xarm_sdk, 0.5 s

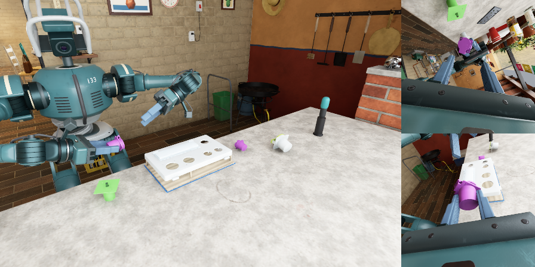R 480 18 180, -14 95 -29, 99 13 -4, 33. L 476 140 240, 7 -89 -44, 78 -22 59, 53. Base. Camera 1171 -115 530, -74 51 -43, 57 82 -1
right.set_servo_cartesian([480.3, 18.4, 179.8, -172.6, -73.0, 90.6])
right.set_gripper_position(253)
left.set_servo_cartesian([475.6, 140.3, 239.9, 126.9, 42.9, 31.9])
left.set_gripper_position(408)
base.move(0.0, 0.0, 0.0)

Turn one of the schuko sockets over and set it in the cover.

right.set_servo_cartesian([483.3, 61.4, 205.1, -44.7, -83.7, -38.6])
right.set_gripper_position(0)
left.set_servo_cartesian([474.8, 141.5, 241.4, 126.3, 44.0, 31.8])
base.move(-0.1, 0.2, 0.0)
